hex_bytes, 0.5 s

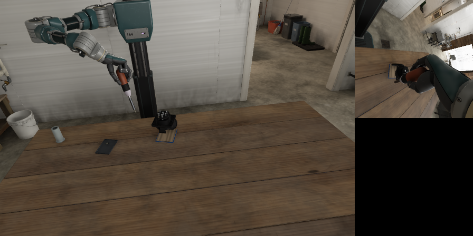R -279 405 940, 25 94 -22, 65 0 76, 26, tips 15 26 124, 23 67 125, 5 66 125, -10 43 56, -22 42 51. Base. Camera 761, -3 56 83, 100 6 0

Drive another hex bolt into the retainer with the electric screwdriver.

422B1D64B85397A913E26800800800800800800800800800800800800800800800800800800
